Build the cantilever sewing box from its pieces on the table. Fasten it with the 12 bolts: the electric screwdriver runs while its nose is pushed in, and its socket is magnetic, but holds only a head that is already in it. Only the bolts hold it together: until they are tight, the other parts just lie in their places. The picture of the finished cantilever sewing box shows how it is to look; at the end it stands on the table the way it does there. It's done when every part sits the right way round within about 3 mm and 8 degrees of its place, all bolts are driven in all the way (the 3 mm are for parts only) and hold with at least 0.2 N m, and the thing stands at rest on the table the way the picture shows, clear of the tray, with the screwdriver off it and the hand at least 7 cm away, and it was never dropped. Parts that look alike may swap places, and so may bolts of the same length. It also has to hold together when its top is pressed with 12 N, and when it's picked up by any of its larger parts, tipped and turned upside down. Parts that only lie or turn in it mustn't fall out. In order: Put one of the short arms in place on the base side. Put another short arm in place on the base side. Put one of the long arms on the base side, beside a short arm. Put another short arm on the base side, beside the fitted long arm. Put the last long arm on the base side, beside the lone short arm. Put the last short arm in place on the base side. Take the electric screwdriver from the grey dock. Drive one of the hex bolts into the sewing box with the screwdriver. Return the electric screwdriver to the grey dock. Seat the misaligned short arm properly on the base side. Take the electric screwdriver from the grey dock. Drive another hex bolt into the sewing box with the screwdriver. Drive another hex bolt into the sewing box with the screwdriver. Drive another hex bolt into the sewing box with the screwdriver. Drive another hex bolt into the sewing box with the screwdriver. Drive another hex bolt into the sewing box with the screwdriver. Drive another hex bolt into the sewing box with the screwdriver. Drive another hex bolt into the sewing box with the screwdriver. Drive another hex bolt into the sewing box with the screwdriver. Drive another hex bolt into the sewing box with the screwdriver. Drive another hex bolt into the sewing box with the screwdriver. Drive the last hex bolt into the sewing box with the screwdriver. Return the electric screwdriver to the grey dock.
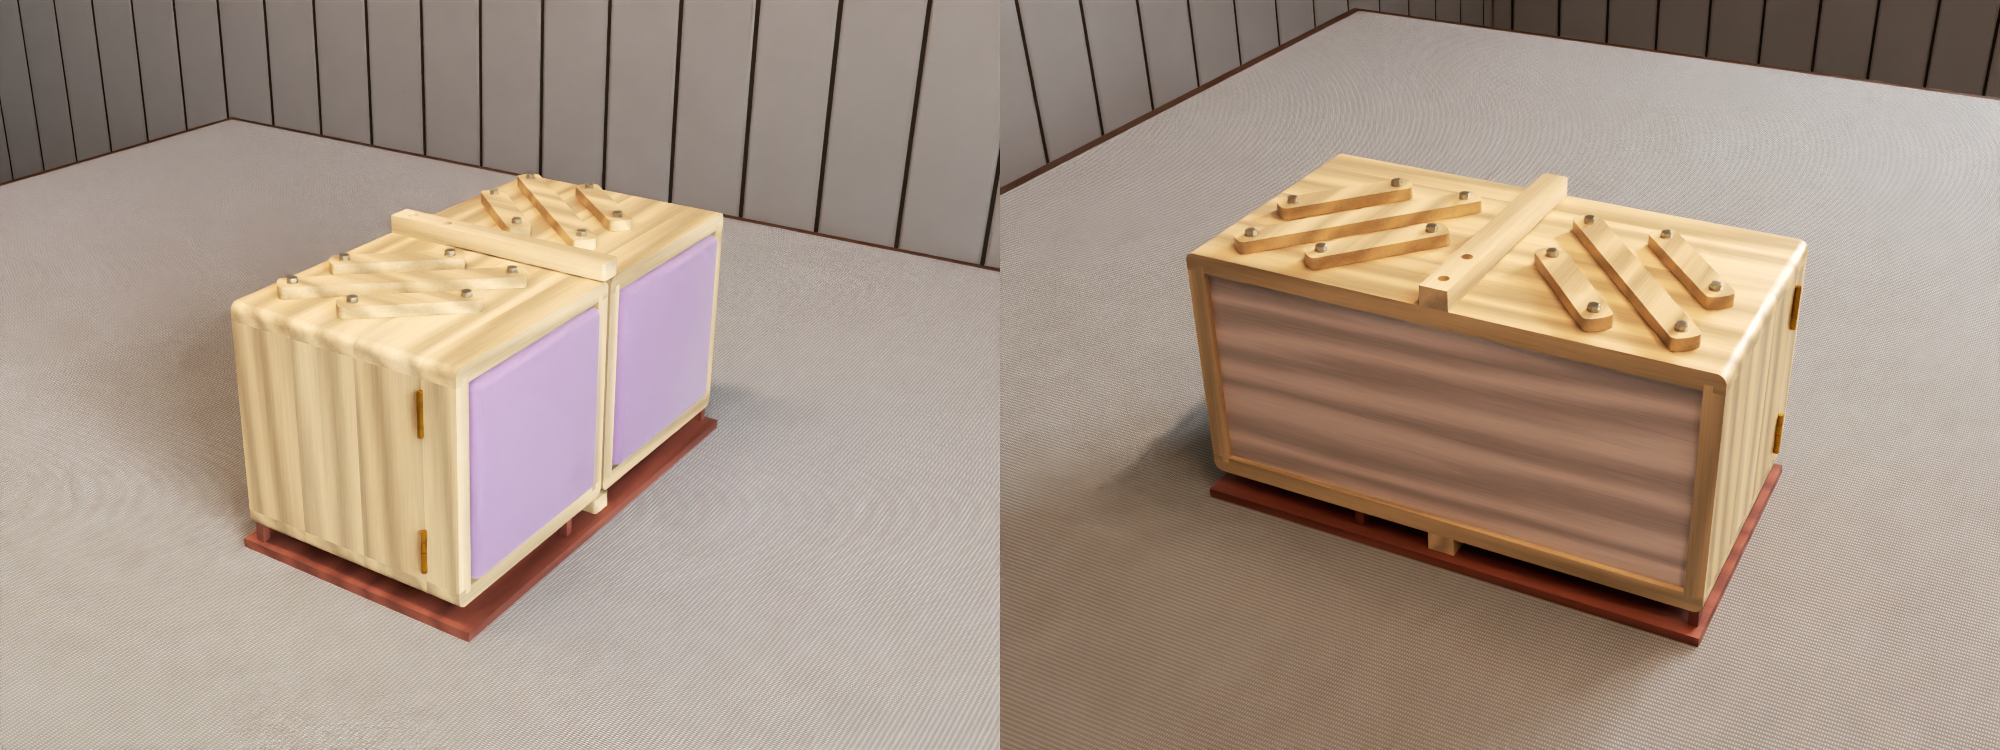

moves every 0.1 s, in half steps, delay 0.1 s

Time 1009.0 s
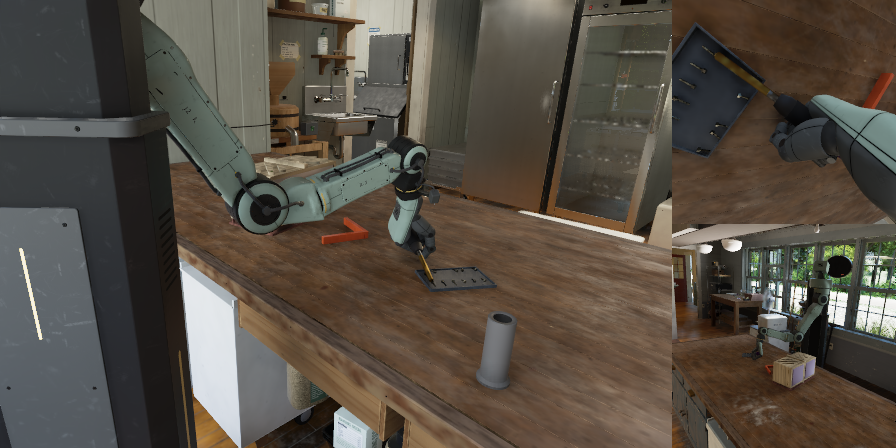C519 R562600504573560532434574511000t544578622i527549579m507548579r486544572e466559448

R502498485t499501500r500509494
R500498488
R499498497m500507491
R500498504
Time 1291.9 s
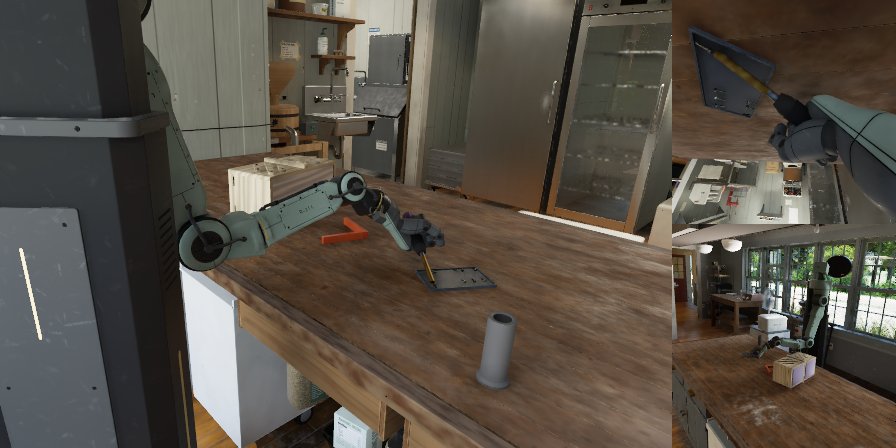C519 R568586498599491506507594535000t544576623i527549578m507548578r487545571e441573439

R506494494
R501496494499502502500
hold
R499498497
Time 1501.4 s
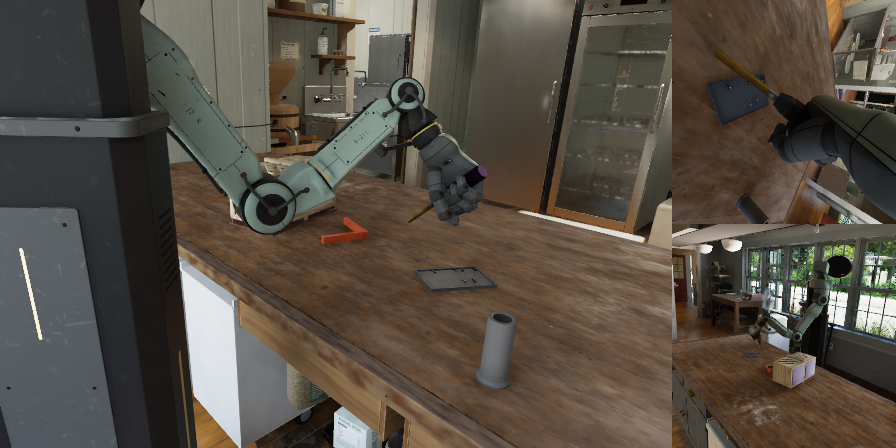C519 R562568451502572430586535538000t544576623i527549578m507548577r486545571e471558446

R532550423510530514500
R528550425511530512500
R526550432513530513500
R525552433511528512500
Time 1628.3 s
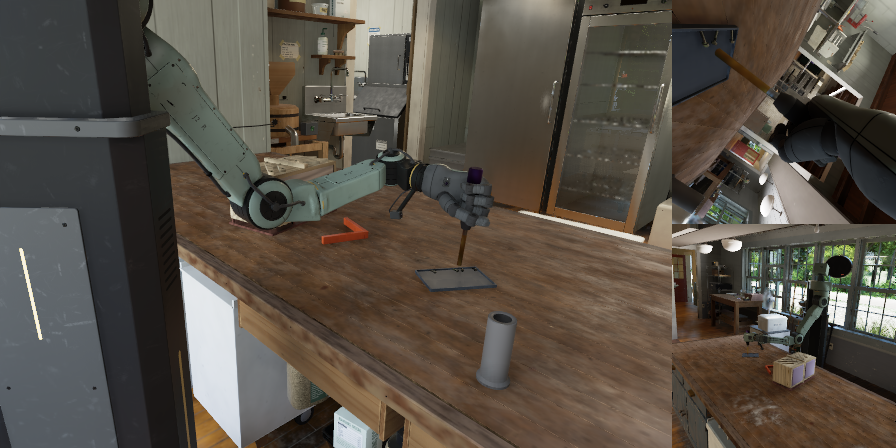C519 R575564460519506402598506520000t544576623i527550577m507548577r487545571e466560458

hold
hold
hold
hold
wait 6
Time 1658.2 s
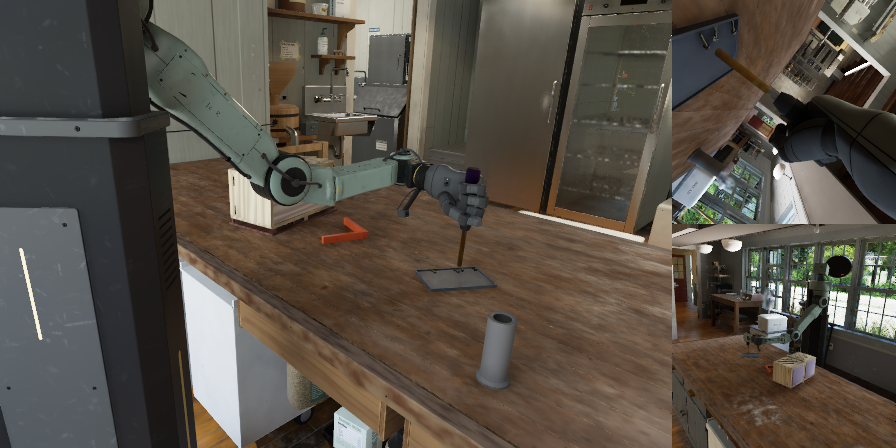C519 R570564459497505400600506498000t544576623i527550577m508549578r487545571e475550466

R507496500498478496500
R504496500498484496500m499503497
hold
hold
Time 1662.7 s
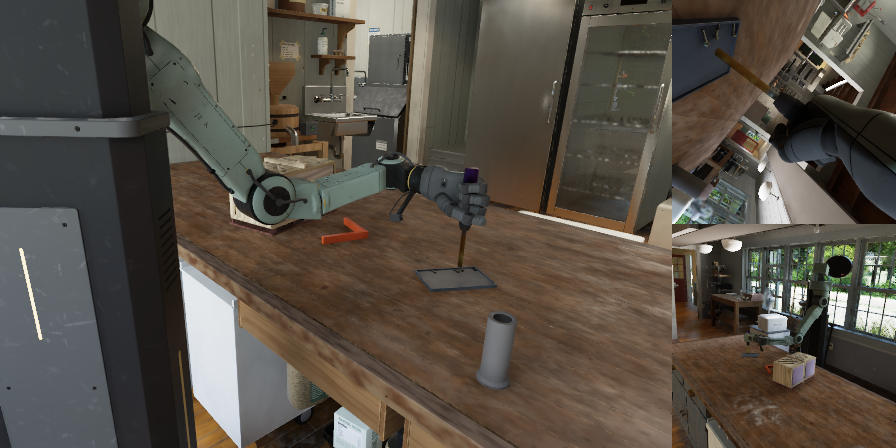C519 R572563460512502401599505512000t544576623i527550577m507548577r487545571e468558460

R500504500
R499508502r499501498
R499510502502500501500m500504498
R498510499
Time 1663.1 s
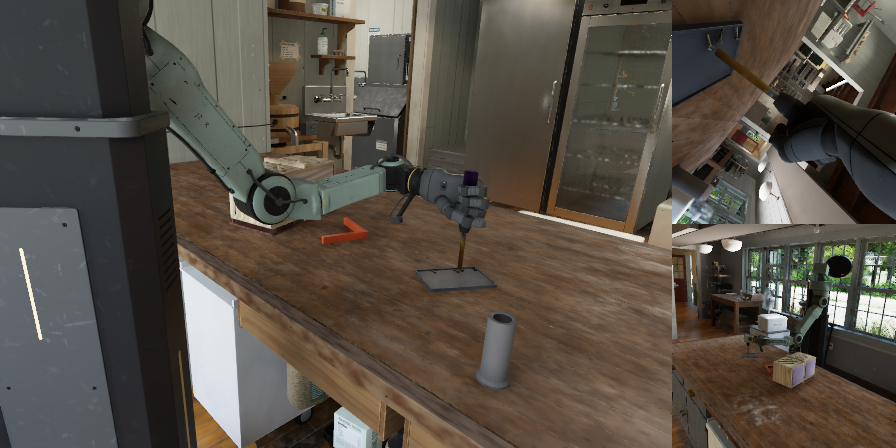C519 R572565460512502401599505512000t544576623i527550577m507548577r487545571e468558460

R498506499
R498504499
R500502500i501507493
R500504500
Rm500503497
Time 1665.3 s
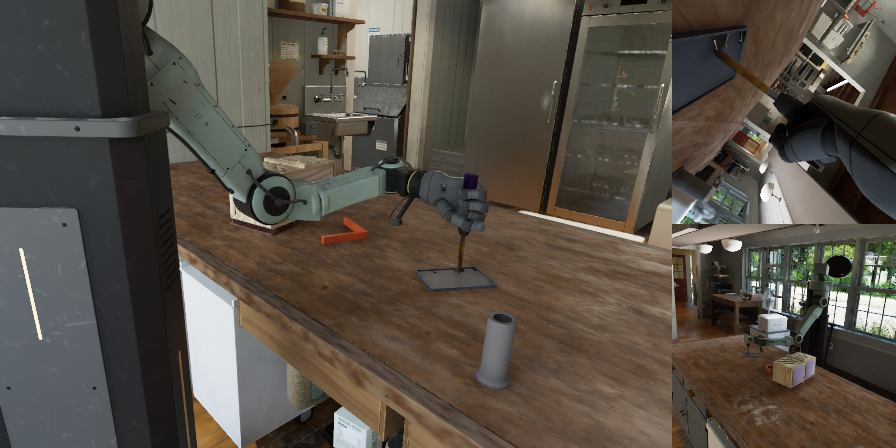C519 R572567459512503401599505512000t544576623i527550577m507548577r487545571e468558460

R496502502500506500500
R493502503499512502500r501501499
R492502505499514502500
R492502505500516500500
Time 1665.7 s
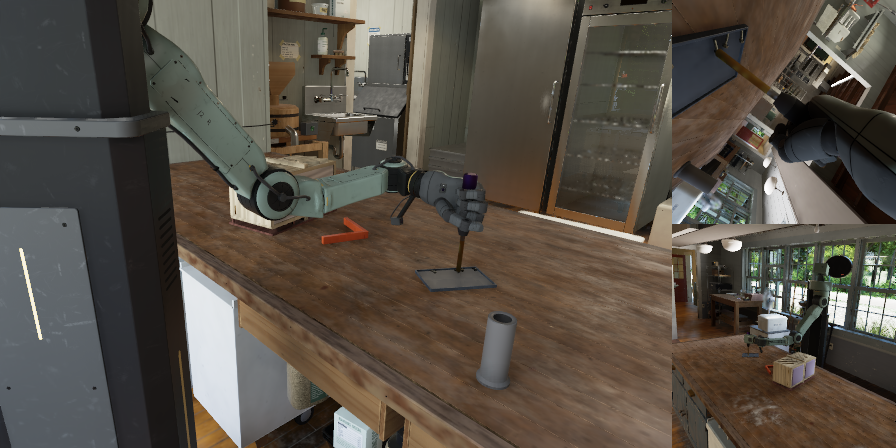C519 R571567460506504400600505506000t544576623i527550577m507548577r487545571e469557462

R491502504500518500500r500501499
R492500505499518502500
R493500503499516502500
R492502502500516500500i501507493
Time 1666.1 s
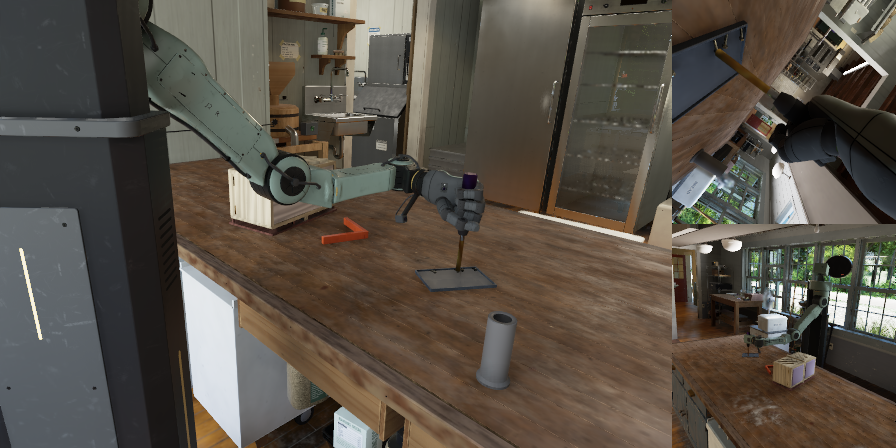C519 R569567460493503400600505493000t544576623i527550577m507548577r487545571e475550467

R492502502500518500500r499501499
R492500502499516502500
R493498503499514502500
R494498501500510500500
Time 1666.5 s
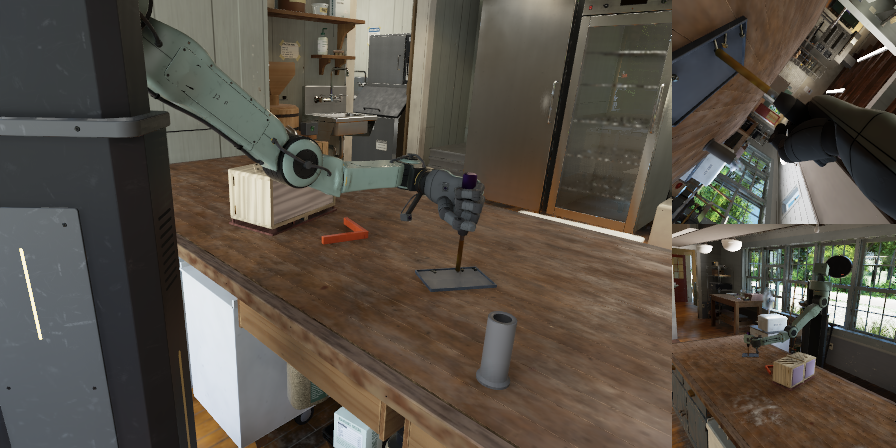C519 R566567461481504402598505481000t544576623i527550577m507548577r486545571e481543471

hold
R498500499r500501498
hold
hold
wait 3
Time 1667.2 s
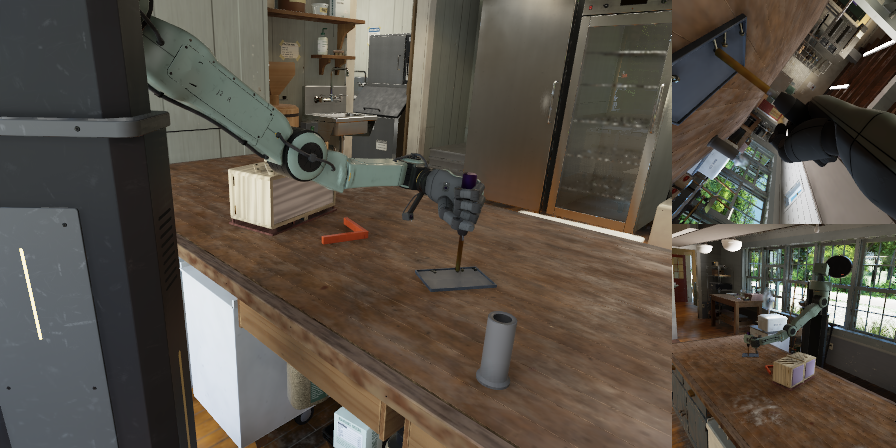C519 R565567461478504402598505478000t544576623i527550577m507548577r486545571e483539472

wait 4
Rm501503497
hold
hold
Rr501501498
Rm500503497
hold
Rm499503497
hold
Ri501507494r499501499
hold
Rm500504497
hold
hold
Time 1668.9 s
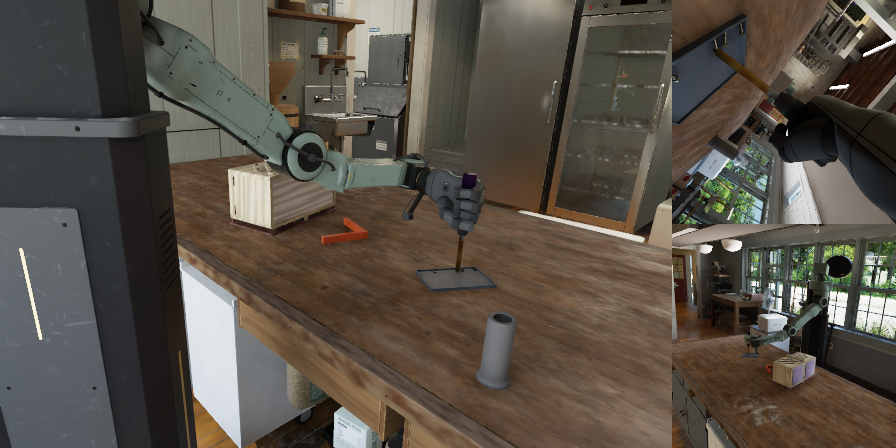C519 R565567461478504402598505478000t544576623i527550577m507548577r486545571e483540472

hold
hold
hold
hold
hold
hold
hold
Ri501507493
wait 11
Rr501502498
Rm500504498
hold
hold
hold
Rr499501499
Rm500503497
hold
hold
hold
hold
hold
hold
Rr500501498
hold
hold
R500496500
R502492501
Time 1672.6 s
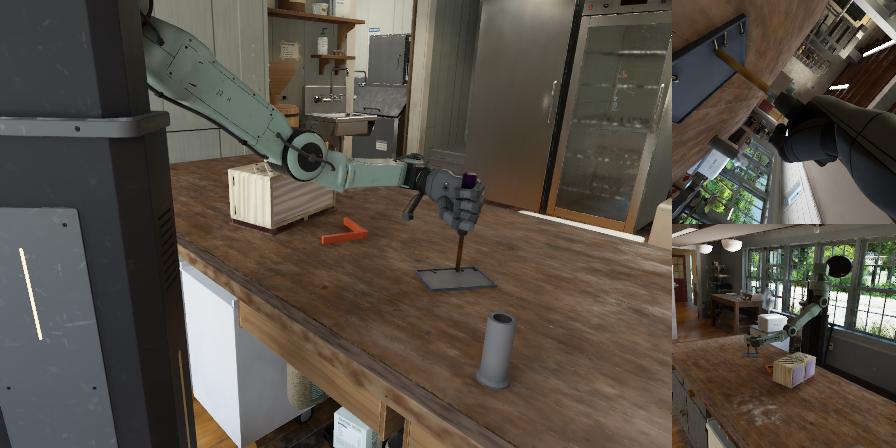C519 R565567461478504402598505478000t544576623i527550577m507548577r487545571e483540472

R505482503500498500500
R510476504500494500500
R516484505500490500500
R520494505500488500500
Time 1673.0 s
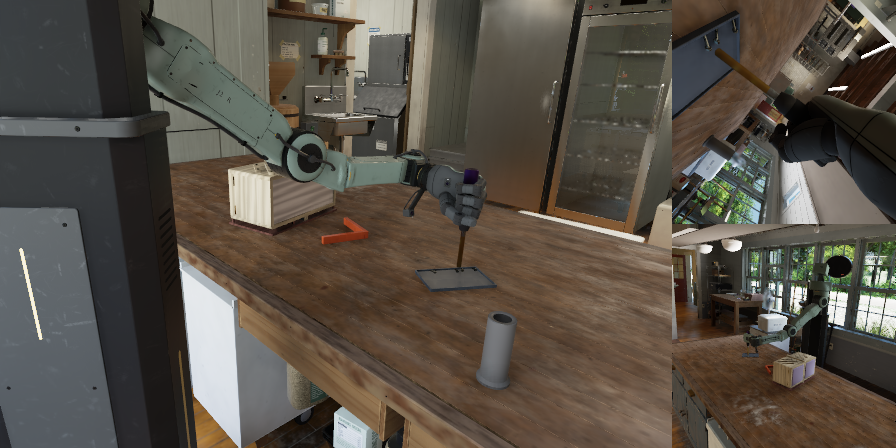C519 R567564462480503402598506481000t544576623i527550577m507548577r487545571e482540472

R514498504501490498500
R504500500501496498500
Ri500507494r500501499
hold
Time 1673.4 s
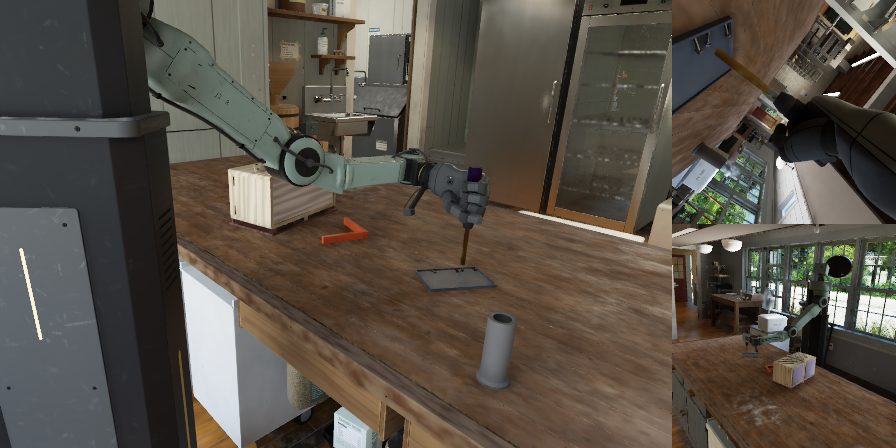C519 R570563462486503401599505487000t544576623i527550577m507548577r487545571e481542471

hold
hold
hold
hold
hold
Ri501507493
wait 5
Rm499503497
hold
hold
hold
hold
Rm500503497
Ri501507493
hold
hold
Rm501503497
hold
Rr500501498
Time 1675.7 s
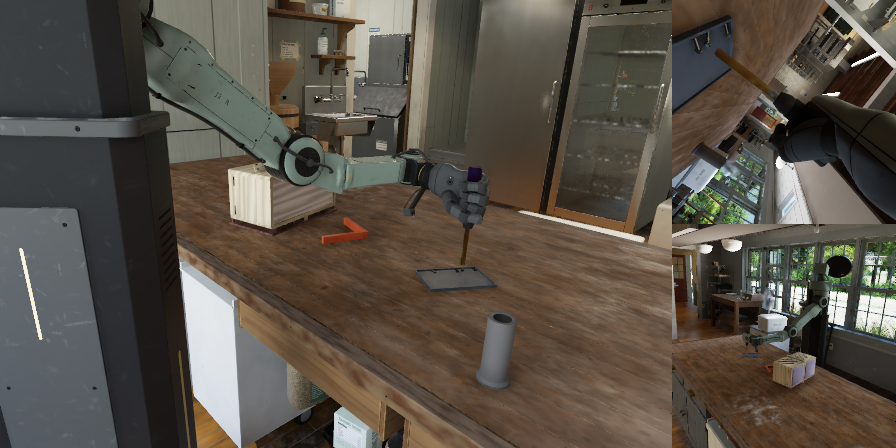C519 R570563462486503401599505487000t544576623i527550577m507548577r487545571e481542471

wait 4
Rm499504497
hold
Ri501507494
Rr499501499
Rm500504498
hold
hold
hold
Rr500501498
Rm500503497
hold
Rr501501498
hold
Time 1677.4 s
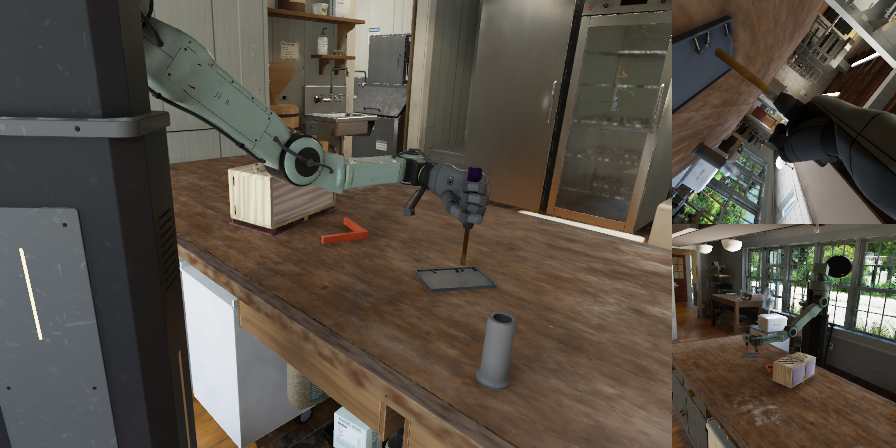C519 R570563462486503401599505487000t544576623i527550577m507548577r487545571e481542471

hold
hold
Ri501507493r500501499
hold
hold
Rr499501499
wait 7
Rr500501498
hold
hold
hold
hold
R500502500m500503497
R503504499
R503508499
R501512498r501502499
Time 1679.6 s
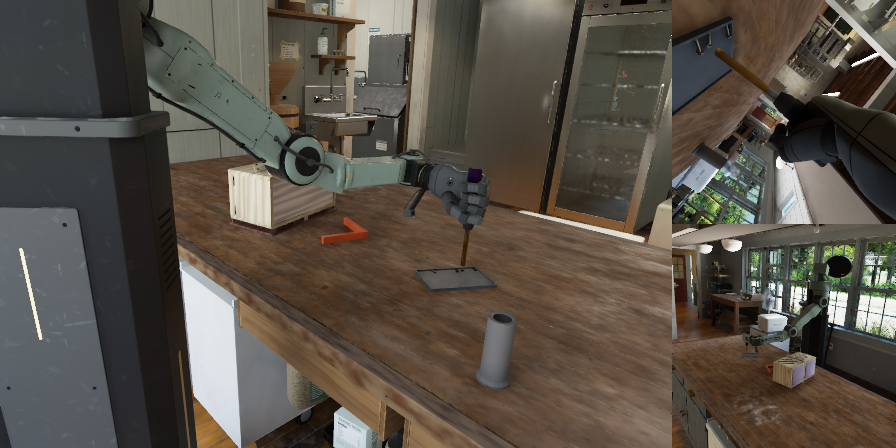C519 R570564462487503401599505487000t544576623i527550577m507548577r486545571e482541471

R501512498
R501508498i500507493
R498506499
R498504499
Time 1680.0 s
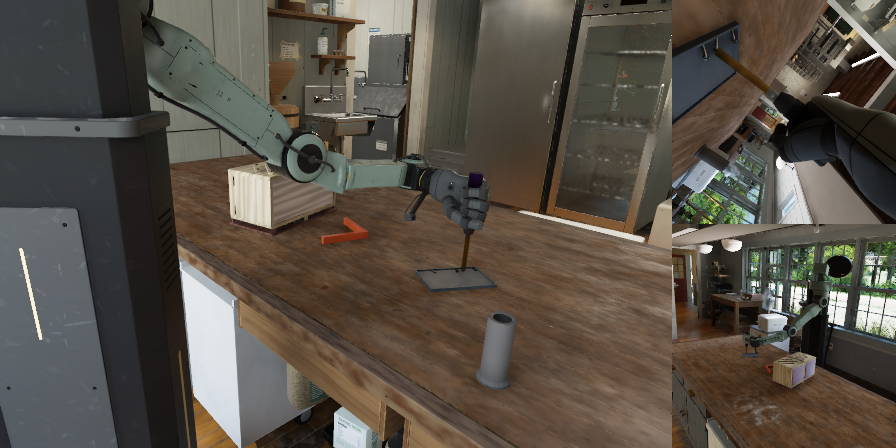C519 R571566462486503401599505487000t544576623i527550577m507548577r487545571e482540472

R498504499r499501498
hold
hold
hold
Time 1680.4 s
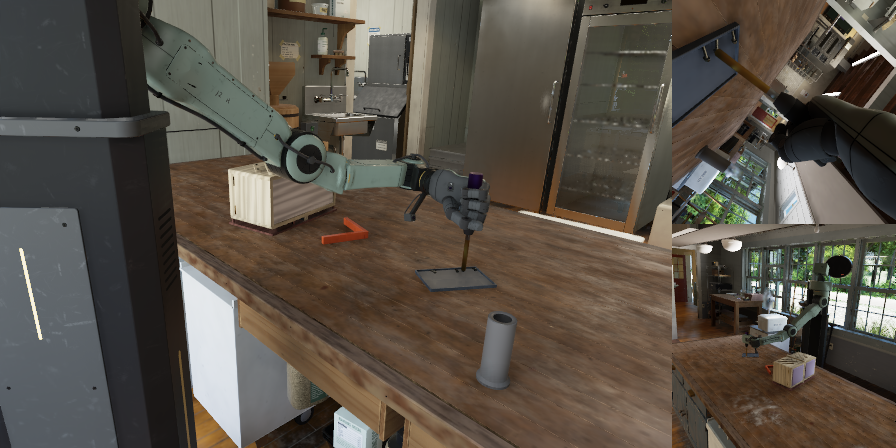C519 R570567462486504401599505487000t544576623i527550577m507548577r487545571e482540471

hold
hold
hold
Ri501507494m500504497
hold
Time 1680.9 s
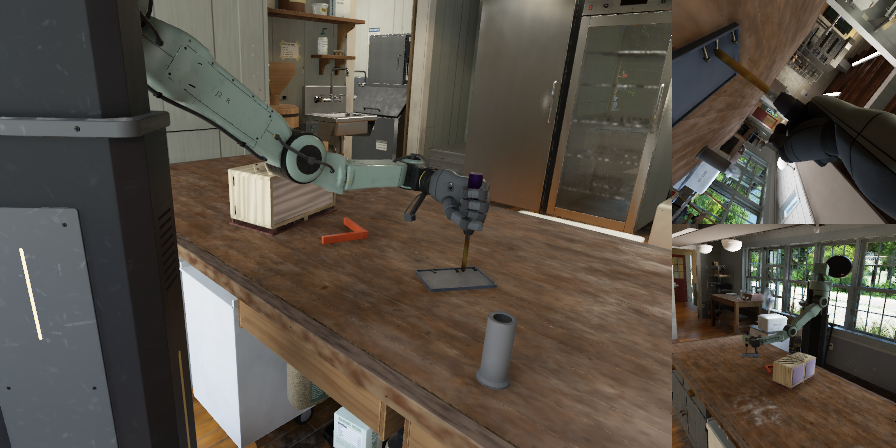C519 R570567462486504401599505487000t544576623i527550577m507548577r487545571e482541471

hold
hold
hold
hold
Rr500501499
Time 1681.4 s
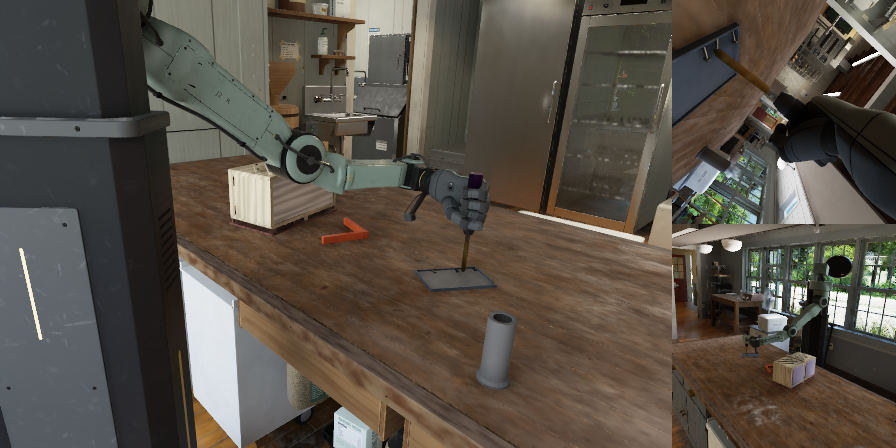C519 R570567462486504401599505487000t544576623i527550577m507548577r487545571e482541471

hold
hold
Ri502507493
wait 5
Ri500507493
hold
R499500502
R499498502
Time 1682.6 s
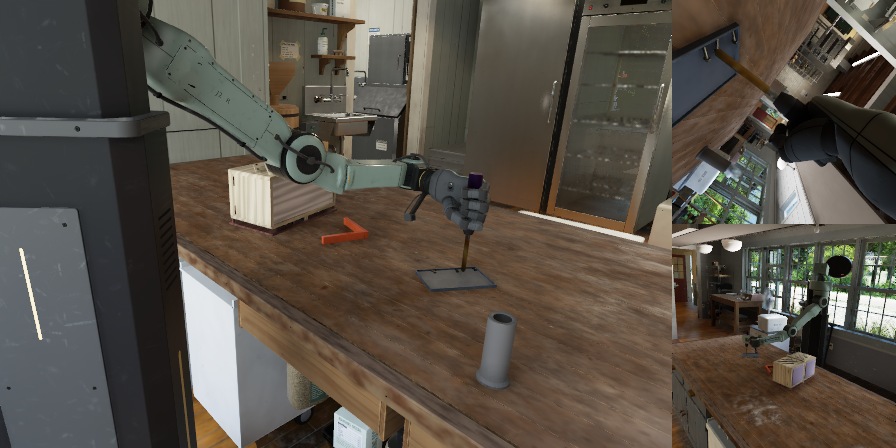C519 R570567462487504401599505487000t544576623i527550577m507548577r487545571e482541471

R499496502
Rm500503498
R499498502
R499500502
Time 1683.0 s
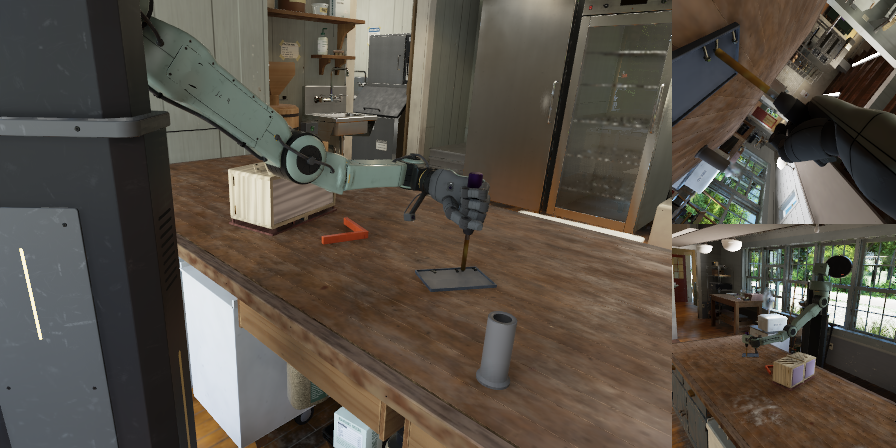C519 R570567462486503401599505487000t544576623i527550577m507548577r487545571e482541471

R500502500
hold
R498502499500500500500m500503497
hold
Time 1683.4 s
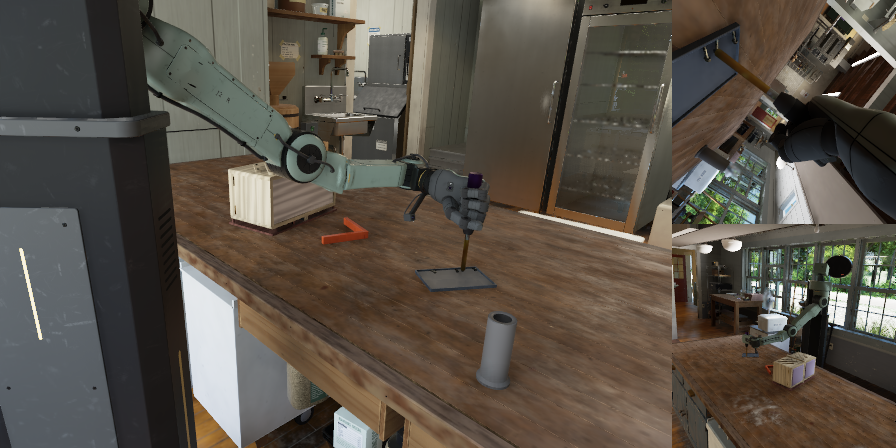C519 R570567462486503401599505487000t544576623i527550577m507548577r487545571e482540472

R500502500
hold
hold
hold
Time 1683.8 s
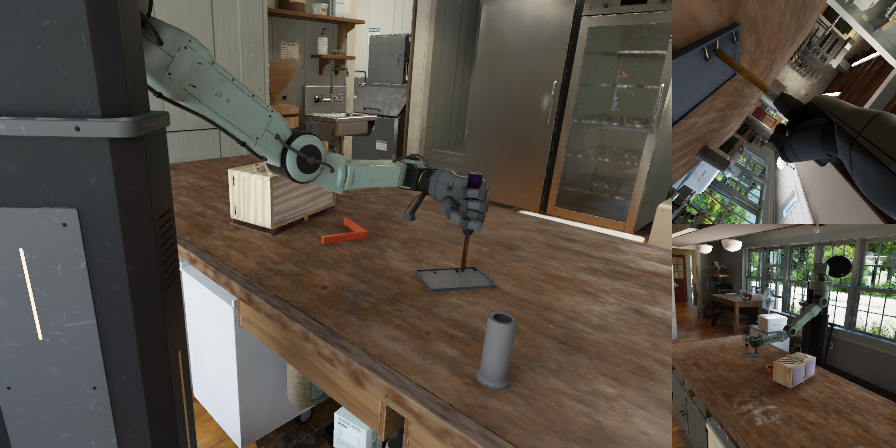C519 R570567462486503401599505487000t544576623i527550577m507548577r487545571e482540472

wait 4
Ri501507494r501501498
hold
hold
Rr500501498
hold
hold
hold
Rr499501499
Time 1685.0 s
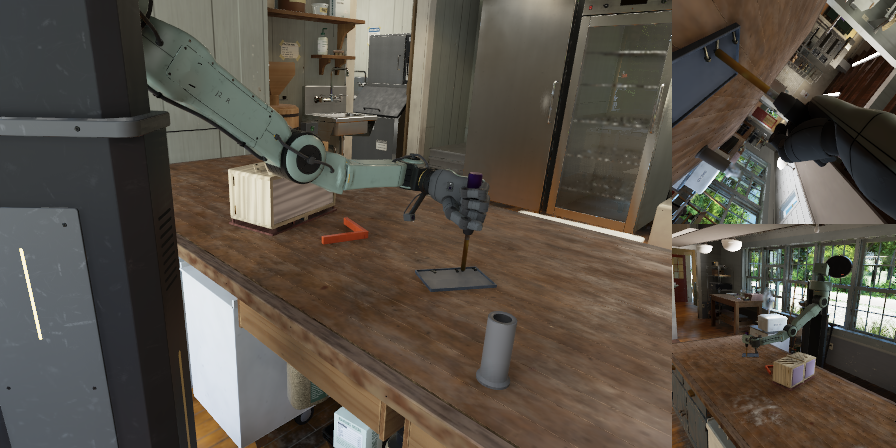C519 R570567462487503401599505487000t544576623i527550577m507548577r487545571e482541471

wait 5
Ri501507493
hold
R499502497500498500500
R501502494500494500500
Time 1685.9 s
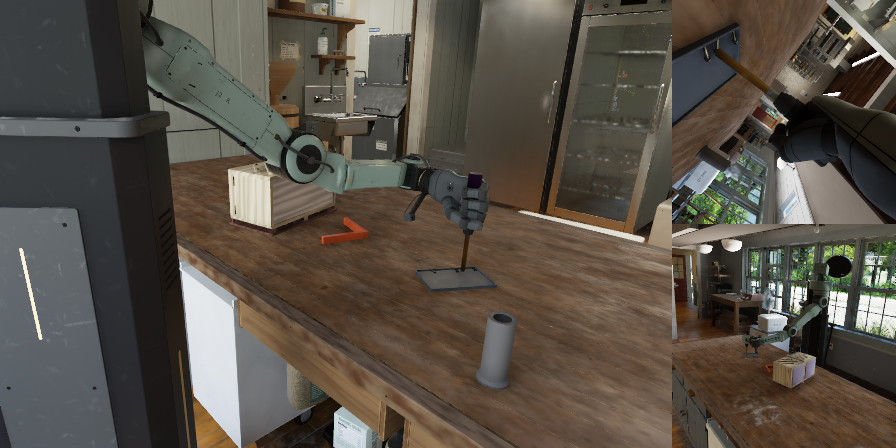C519 R570567462487503401599505487000t544576623i527550577m507548577r486545571e482540471

R504502493497490501500
R505502492497486501500
R507502493497482501500
R508502495497482501500
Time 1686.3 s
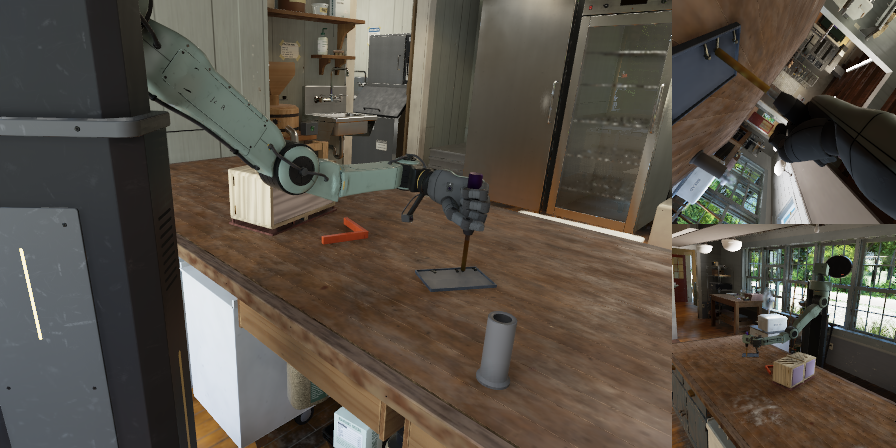C519 R571567461493504400600505494000t544576623i527550577m507548577r486545571e478547468

R507502497497482501500
R508502498497480501500
R508502498497480501500
R508500498497482501500r501501498
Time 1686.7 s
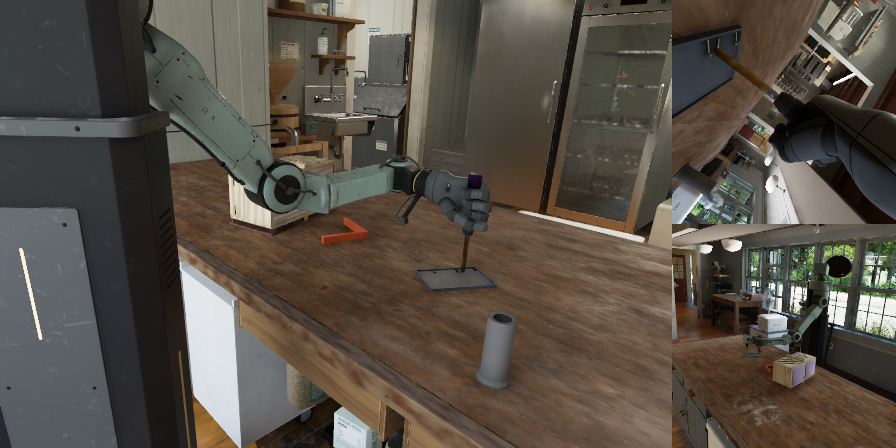C519 R574567460507504400600505508000t544576623i527550577m507548577r486545571e472555463

R508502498497482501500
R507502500498480499500
R507502500498480499500m500504498
R508502498497482501500
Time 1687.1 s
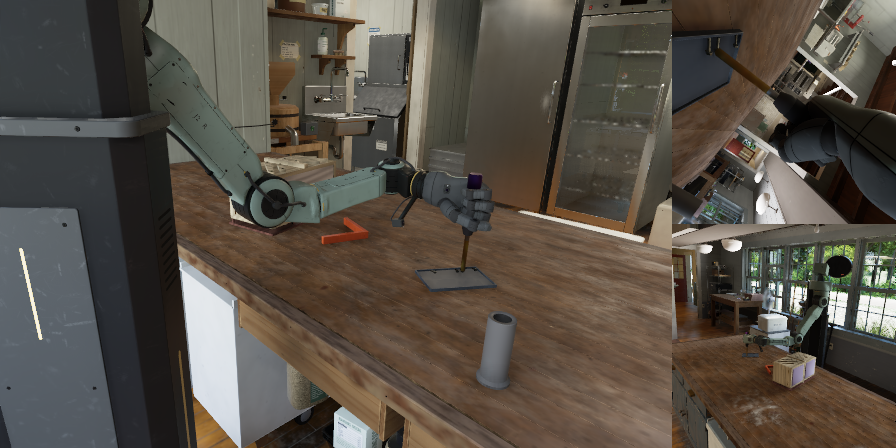C519 R576567460521504402598505521000t544576623i527550577m507548577r487545570e466560458

R510502499497482501500r499501499
R510502499498484499500
R508502498498488499500
R504502498498490499500
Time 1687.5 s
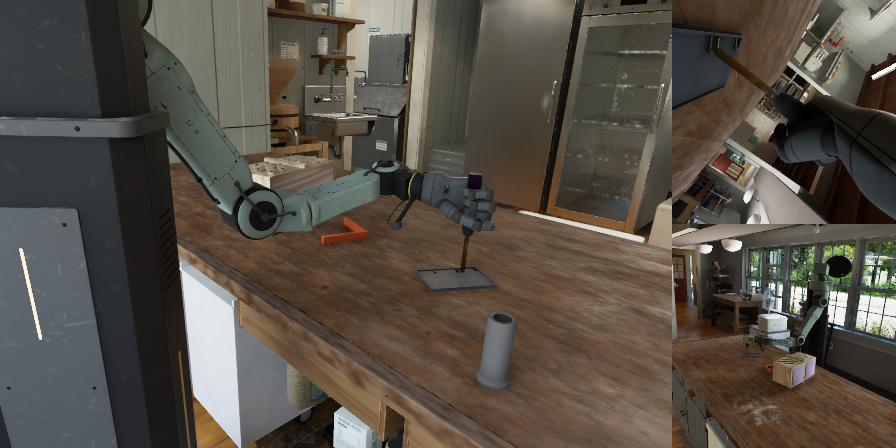C519 R579567460533504406594505534000t544576623i527550577m507549577r487545571e462564454

hold
R500502500
hold
Rm500503497
hold
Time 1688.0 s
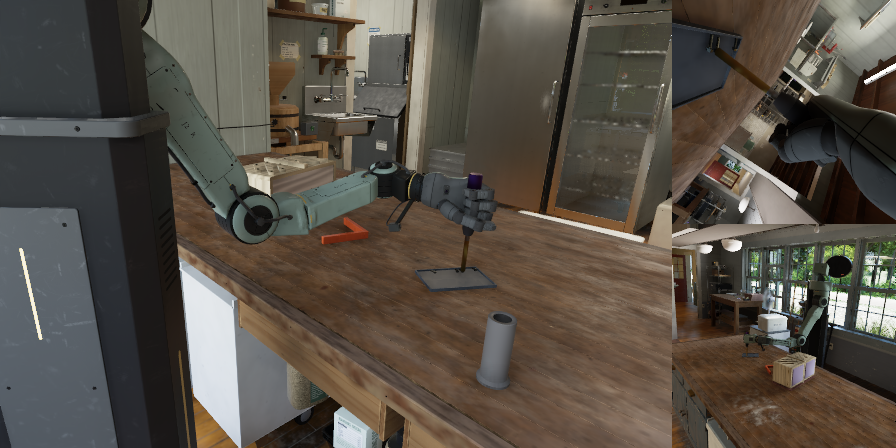C519 R580567460538504407593504538000t544576623i527550577m507549578r486545571e461565452

Ri501507494
hold
hold
hold
Rm499503497
hold
Rr501501498
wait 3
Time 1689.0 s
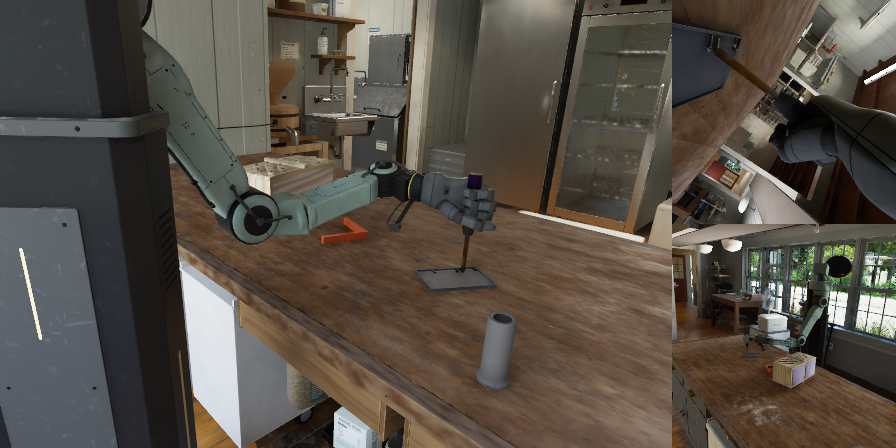C519 R580567460538504407592505538000t544576623i527550577m507548577r487545571e461565452

Rm500503497
hold
Rr499501499
Rm501503498
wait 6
Rm499503497
hold
Ri500507493
hold
hold
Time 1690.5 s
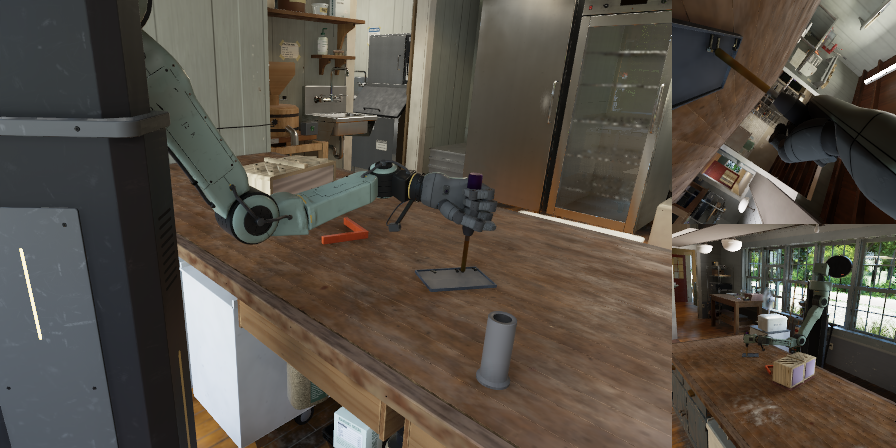C519 R580567460538504407592504538000t544576623i527550577m507548577r486545571e461565452

hold
hold
hold
Rr501501498
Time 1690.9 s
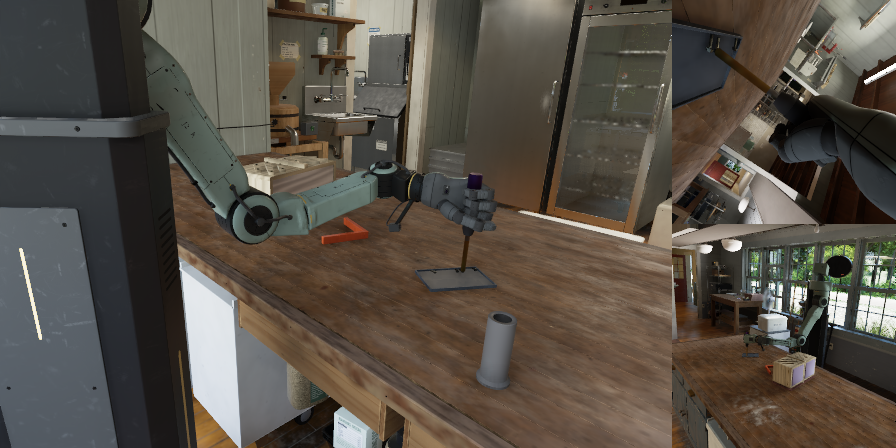C519 R580567460538504407593504538000t544576623i527550577m507548577r486545571e461565452

Rm501503497
Ri501507493
hold
hold
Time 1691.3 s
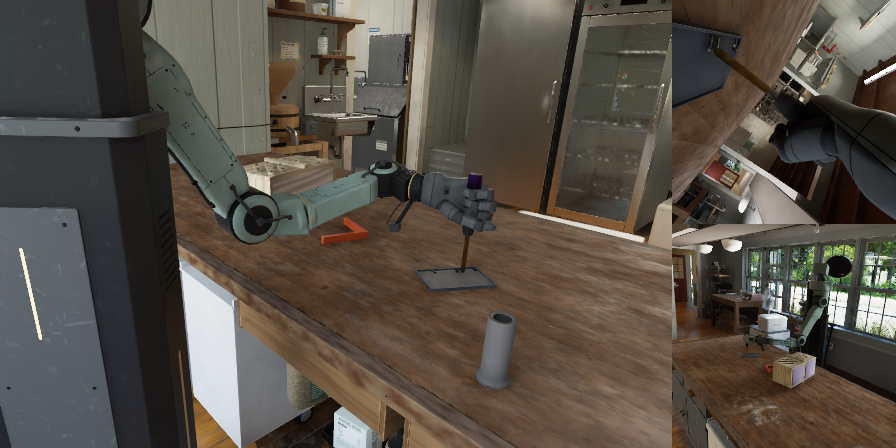C519 R580567460538504407592504538000t544576623i527550577m507548577r487545571e461565452

hold
R500500500i501507494m500503498r499501499
R501494498
R508478503497502501500
R519458507500506500500
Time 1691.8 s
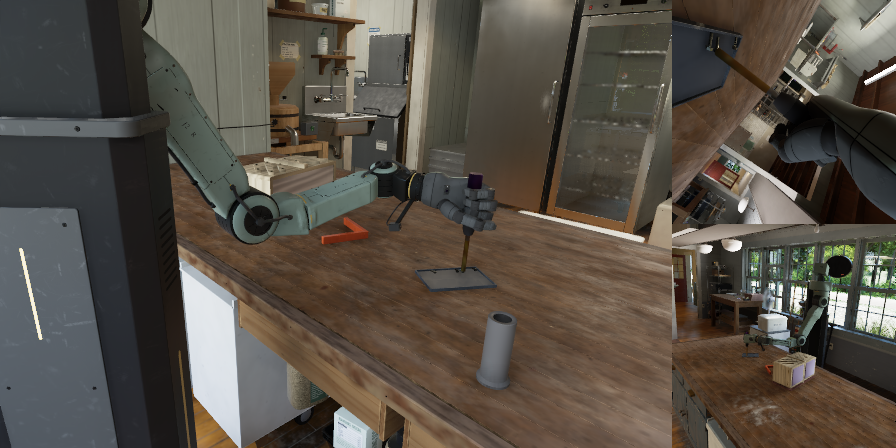C519 R580566460537503407593505538000t544576623i527550577m507548577r487545571e461565452

R528468512500510500500
R534504517500512500500m499503497
R525518513500510500500
R510508506r500501498
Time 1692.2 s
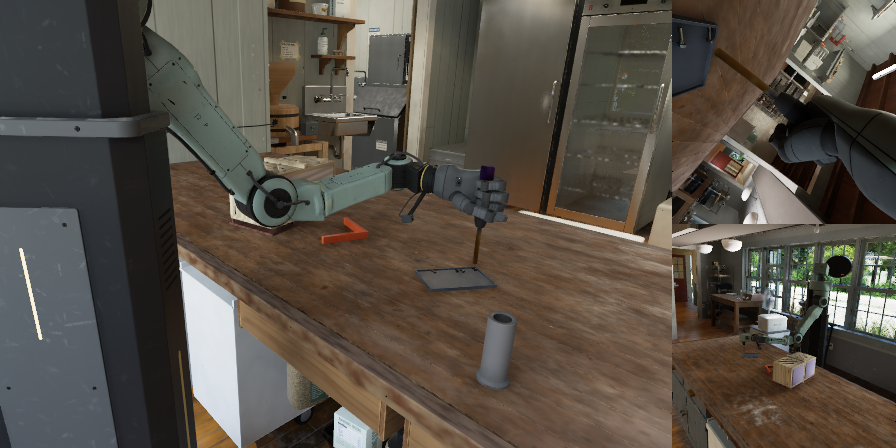C519 R586563463530502405595505530000t544576623i527550577m507548577r486545571e469559458

hold
hold
hold
hold
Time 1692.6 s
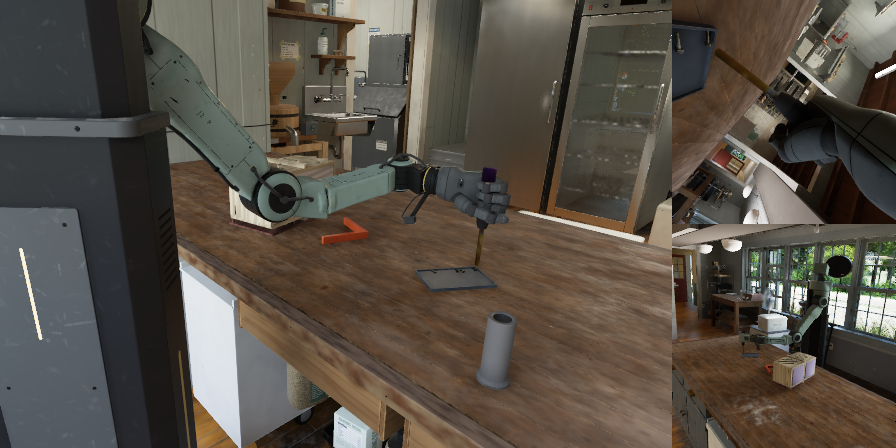C519 R586564463529502404595505529000t544576623i527550577m507548577r487545571e471557460

hold
R500498500503500499500
hold
Rm500503498
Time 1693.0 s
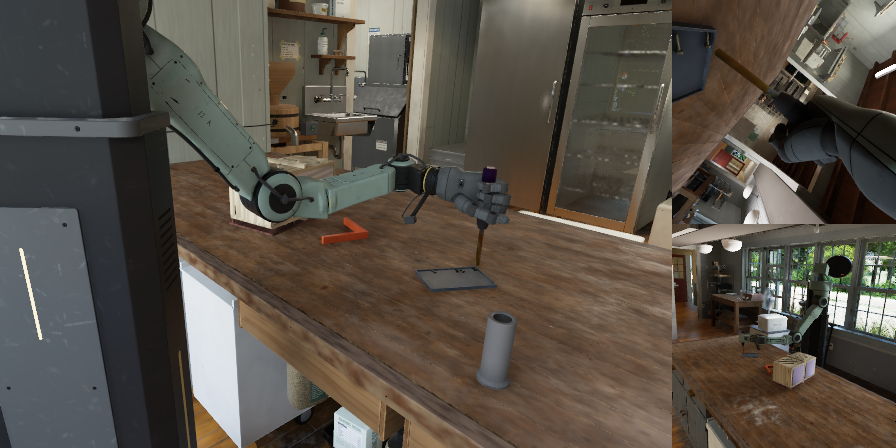C519 R586564463530502404595505530000t544576623i527550577m507548577r487545571e471557460

R500500500502500501500
hold
hold
Rr500501499
hold
hold
Rm501503497
Ri501507493
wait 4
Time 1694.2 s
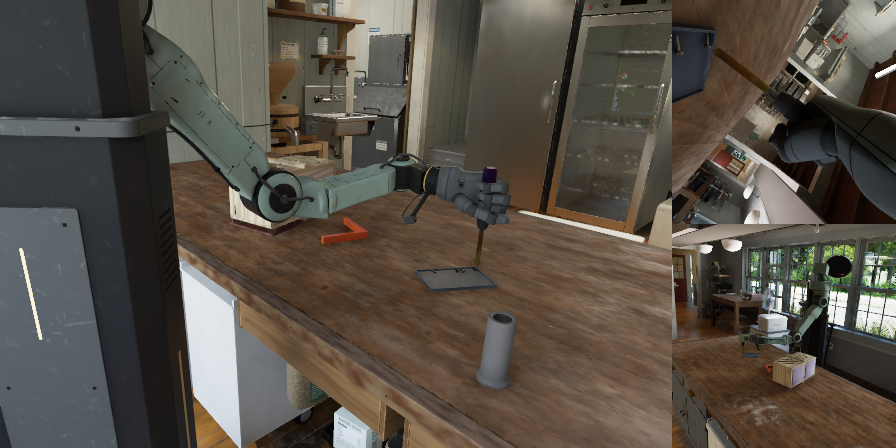C519 R586564463529503404595505530000t544576623i527550577m507548577r487545571e471557460

Rm499503498
hold
hold
hold
Rm500503497
Rr500501498
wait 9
Rr500501499
hold
hold
hold
hold
hold
hold
hold
R498500499
R498504499
R498508499
R498510499
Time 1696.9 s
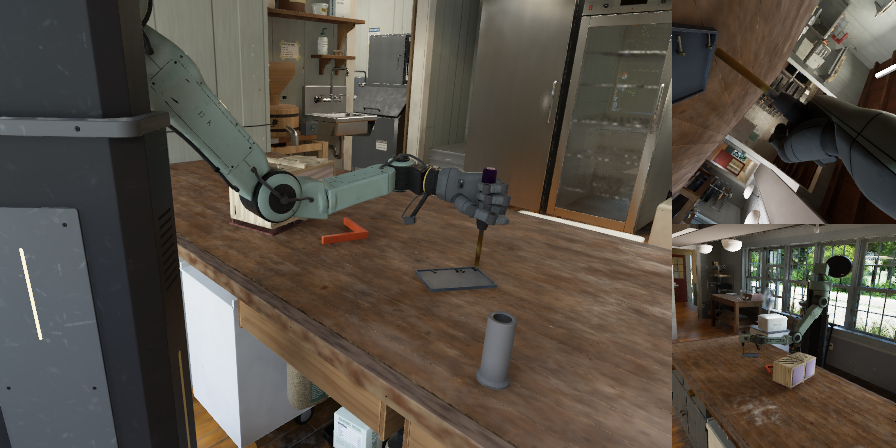C519 R586564463530503404595505530000t544576623i527550577m507548577r487545571e471557459

R498508499
R498506499m500504498
hold
R498502499
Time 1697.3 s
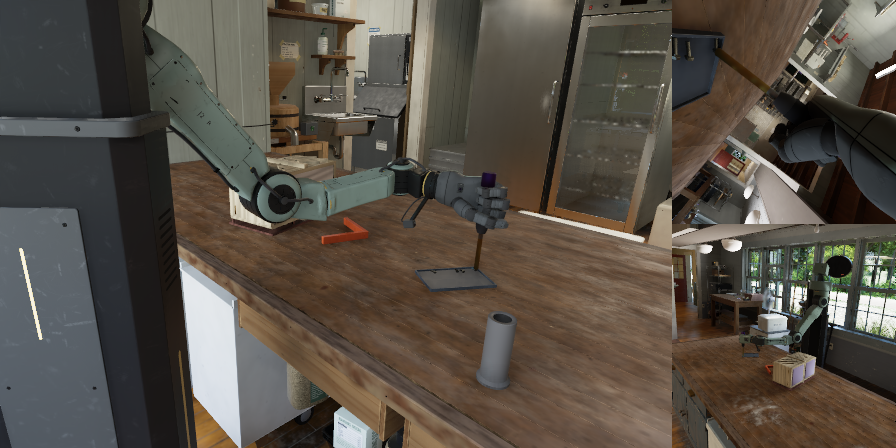C519 R586566463530502404595505530000t544576623i527550577m507548577r487545571e471557459

hold
hold
hold
Rm500503497
hold
